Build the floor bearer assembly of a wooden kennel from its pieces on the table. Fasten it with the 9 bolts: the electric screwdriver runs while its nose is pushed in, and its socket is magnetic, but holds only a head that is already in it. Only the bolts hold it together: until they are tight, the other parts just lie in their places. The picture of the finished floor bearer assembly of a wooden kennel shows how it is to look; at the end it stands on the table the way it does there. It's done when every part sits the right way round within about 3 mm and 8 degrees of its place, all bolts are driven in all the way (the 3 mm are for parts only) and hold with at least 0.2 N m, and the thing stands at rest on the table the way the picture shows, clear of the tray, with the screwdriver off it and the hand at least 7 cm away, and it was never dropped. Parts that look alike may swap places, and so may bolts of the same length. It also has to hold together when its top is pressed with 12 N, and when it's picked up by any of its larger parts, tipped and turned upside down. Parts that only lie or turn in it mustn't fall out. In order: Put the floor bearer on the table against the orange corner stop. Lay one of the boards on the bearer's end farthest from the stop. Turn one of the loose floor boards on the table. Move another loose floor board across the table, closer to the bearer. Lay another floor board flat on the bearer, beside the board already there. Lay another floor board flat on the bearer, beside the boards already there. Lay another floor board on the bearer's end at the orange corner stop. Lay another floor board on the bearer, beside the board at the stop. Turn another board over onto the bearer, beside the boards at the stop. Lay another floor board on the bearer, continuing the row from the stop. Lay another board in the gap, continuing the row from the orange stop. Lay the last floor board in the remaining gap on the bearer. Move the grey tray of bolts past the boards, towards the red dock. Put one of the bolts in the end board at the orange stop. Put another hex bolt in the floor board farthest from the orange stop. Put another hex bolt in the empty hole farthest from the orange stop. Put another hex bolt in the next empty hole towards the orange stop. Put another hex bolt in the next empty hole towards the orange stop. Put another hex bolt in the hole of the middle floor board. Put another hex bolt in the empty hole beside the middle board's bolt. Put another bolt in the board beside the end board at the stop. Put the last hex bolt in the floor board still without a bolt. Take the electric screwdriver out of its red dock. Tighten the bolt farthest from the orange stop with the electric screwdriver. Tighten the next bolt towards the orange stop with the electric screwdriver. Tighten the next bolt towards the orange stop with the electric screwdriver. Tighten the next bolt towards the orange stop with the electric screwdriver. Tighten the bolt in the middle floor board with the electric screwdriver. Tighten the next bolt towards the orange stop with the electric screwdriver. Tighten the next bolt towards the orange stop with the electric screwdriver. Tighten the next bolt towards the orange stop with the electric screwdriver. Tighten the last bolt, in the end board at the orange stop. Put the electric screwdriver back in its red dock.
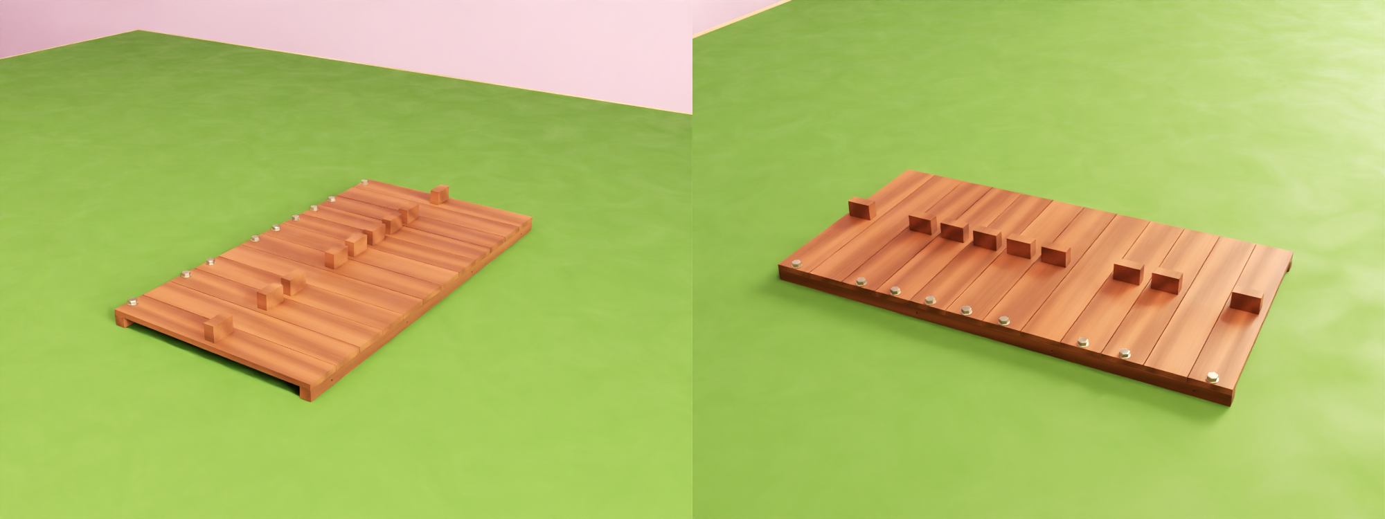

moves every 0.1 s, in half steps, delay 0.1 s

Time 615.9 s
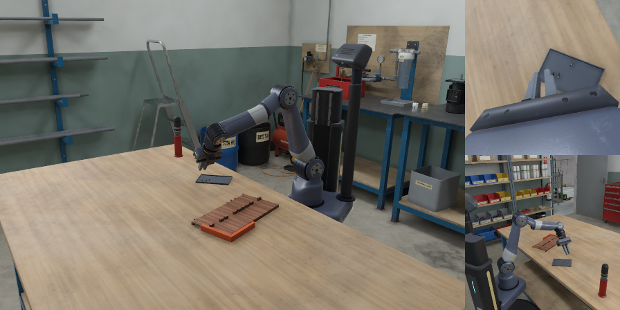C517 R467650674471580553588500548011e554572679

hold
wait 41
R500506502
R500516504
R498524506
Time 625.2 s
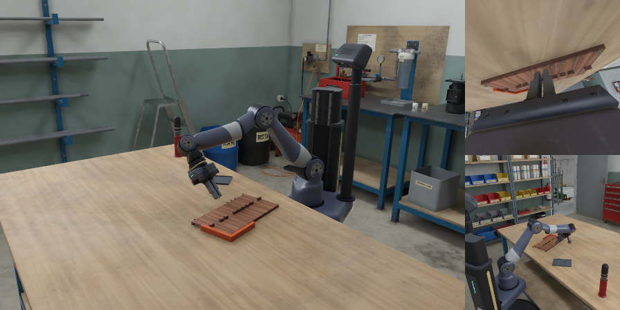C517 R487658608553575460561500579006e529591668

hold
hold
R502498502
hold
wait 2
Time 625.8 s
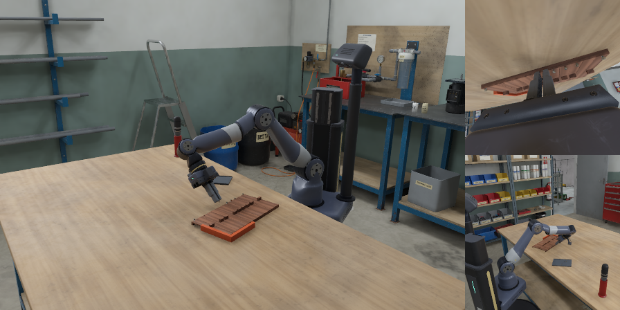C517 R487659608553575460561500579006e529591668

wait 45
R504500498
R508502493
R510502493
R512500493
R512500493
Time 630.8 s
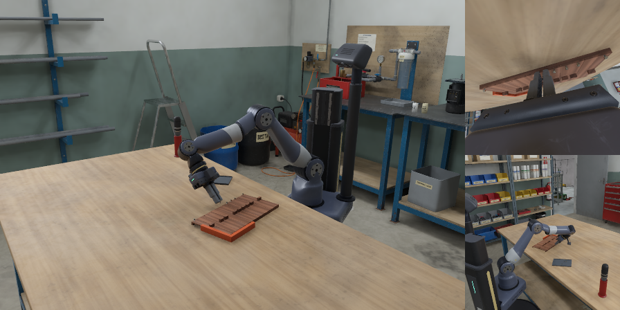C517 R488660607553575460561500579006e530591667

R510502493
R508504493
R506502496
R504502500
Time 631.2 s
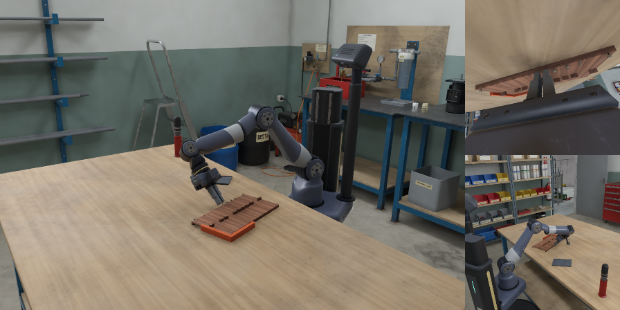C517 R490661605553575460561500579006e530591667

hold
R500500502
R500500500
R502502500
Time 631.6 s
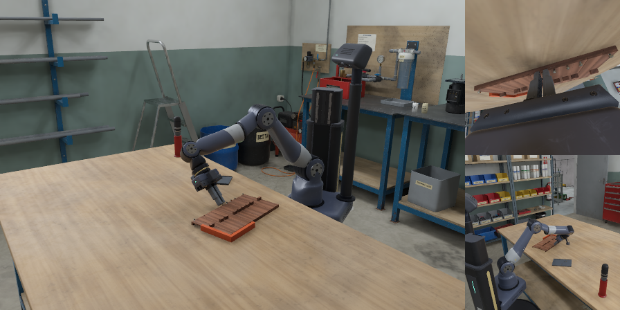C517 R490661605553575460561500579006e530591667

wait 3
R500500500
hold
hold
R500500502
hold
hold
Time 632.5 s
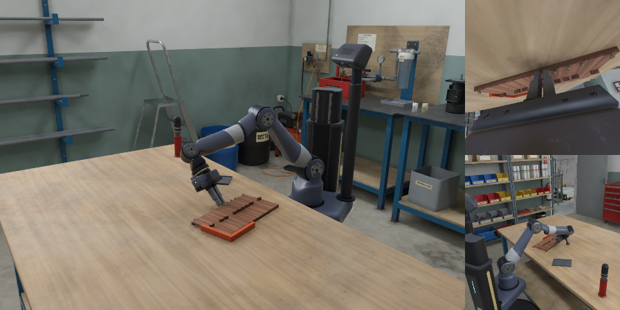C517 R490662605553575460561500579006e530591666

hold
hold
R502500500
R502502502
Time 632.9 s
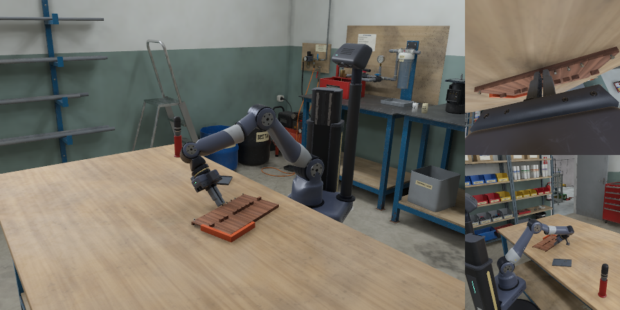C517 R490662605553575460561500579006e530591666

hold
hold
hold
hold
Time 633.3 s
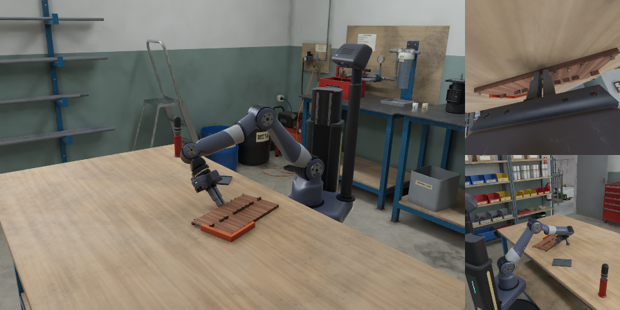C517 R490662605553575460561500579006e530591666

hold
hold
hold
hold
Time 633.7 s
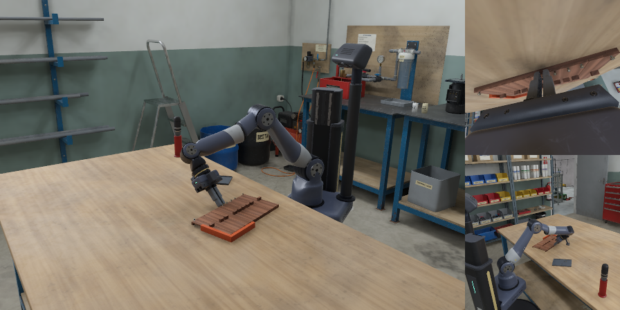C517 R490662605553575460561500579006e530591666

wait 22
R502500500498500500505
hold
hold
R500498502
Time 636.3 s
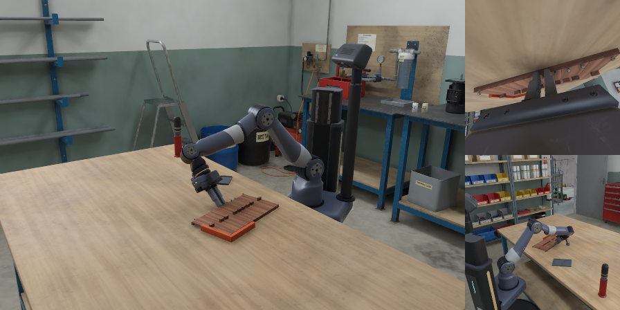C517 R491662605553574459561500579011e530591666

hold
R500496502
R500492502
R498486500
